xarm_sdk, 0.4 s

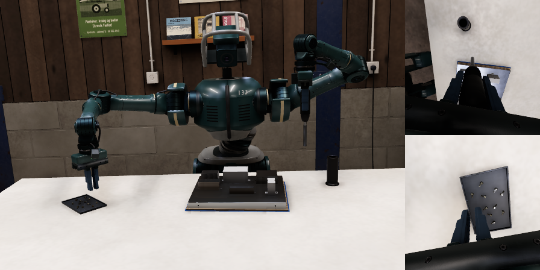R 466 -466 820, 0 0 -100, 72 -69 0, 11. L 366 267 1055, 0 0 -100, 99 -17 0, 33. Base. Camera 1792 35 1279, -97 -8 -21, -8 100 -5
right.set_servo_cartesian([465.6, -466.1, 820.2, -179.8, -0.2, 46.4])
right.set_gripper_position(85)
left.set_servo_cartesian([366.2, 266.9, 1055.0, -180.0, 0.0, 80.5])
left.set_gripper_position(255)
base.move(0.0, 0.0, 0.0)

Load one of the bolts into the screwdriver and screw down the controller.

right.set_servo_cartesian([477.8, -535.2, 803.8, -180.1, -0.2, 40.5])
right.set_gripper_position(72)
left.set_servo_cartesian([366.1, 266.8, 1056.0, -179.9, -0.2, 80.4])
left.set_gripper_position(117)
base.move(-0.1, 0.2, 0.0)
